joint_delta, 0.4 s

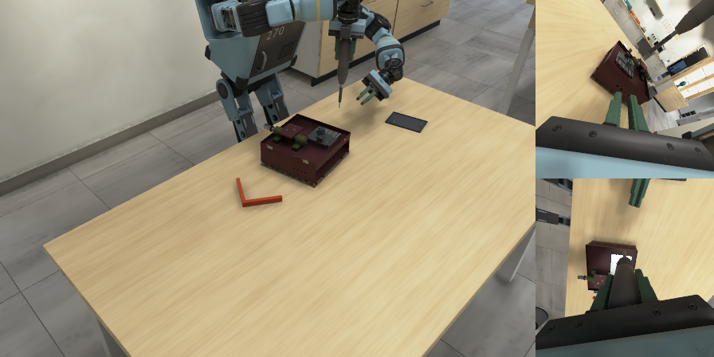R joints 127 28 -89 94 106 -98 128, 484 -114 1129, 0 0 -100, 87 49 0, 36. L joints 65 40 -67 91 -48 44 -48, 475 44 903, -1 -96 -26, -80 -15 58, 13. Torso joints 459. Base. Camera 1332 -1324 1768, -55 55 -62, 71 70 0

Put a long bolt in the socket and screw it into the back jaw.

R498618481515480492394464 L661537323508443469962500 B500500500
